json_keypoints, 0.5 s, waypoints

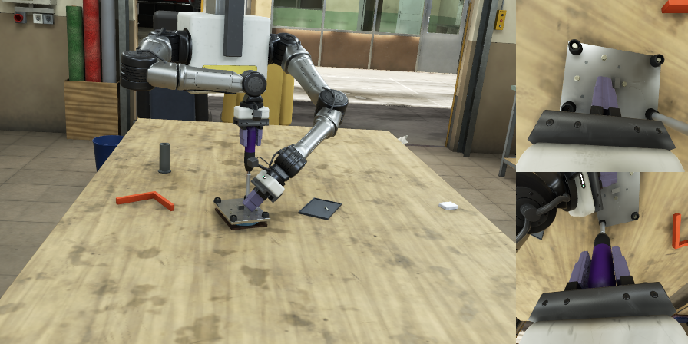R 477 -69 215, 6 0 -100, -4 -100 0, 32. L 573 -101 51, -3 -69 -72, -100 4 0, 0. Base. Camera 1943 -690 633, -87 39 -31, 39 92 6
{"right": {"points": [469.4, -69.3, 335.0, 477.7, -43.0, 215.3, 475.4, -95.4, 215.1]}, "left": {"points": [576.5, -17.5, 137.1, 563.2, -100.4, 50.9, 583.1, -101.2, 50.8]}, "base": [0.0, 0.0, 0.000]}

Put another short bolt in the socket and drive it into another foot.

{"right": {"points": [472.0, -72.8, 338.5, 477.9, -61.4, 218.8, 477.1, -81.4, 218.5]}, "left": {"points": [575.5, -16.4, 136.0, 562.4, -100.2, 50.6, 582.4, -100.9, 50.5]}, "base": [-0.1, -0.1, 0.000]}
